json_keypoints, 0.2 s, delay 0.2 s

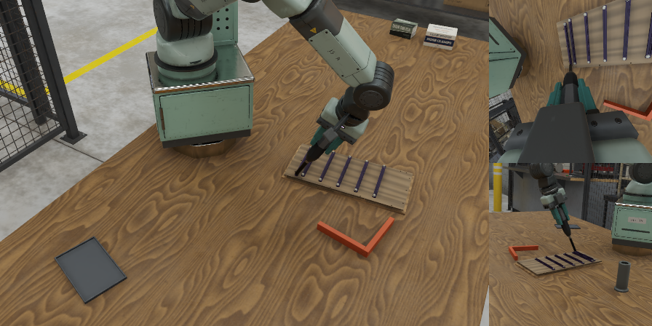R 295 242 159, -40 -20 -89, 54 74 -40, 30. Camera 1068 -147 809, -74 19 -65, 24 97 1
{"arm": {"points": [343.3, 266.2, 266.2, 282.0, 223.9, 168.9, 308.8, 260.9, 148.7]}}

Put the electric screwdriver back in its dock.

{"arm": {"points": [334.3, 261.3, 279.7, 284.8, 232.6, 173.7, 295.9, 247.5, 166.4]}}
